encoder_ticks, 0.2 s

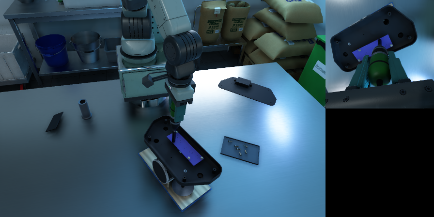R joints 11 24 25 115 -15 44 -75, 413 34 1027, 0 -1 -100, -99 -14 0, 35. Camera 883 -114 1517, -70 16 -69, 20 98 2
2172,2320,2327,3361,1877,2546,1193,35

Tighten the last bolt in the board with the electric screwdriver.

2153,2330,2338,3300,1880,2600,1191,26
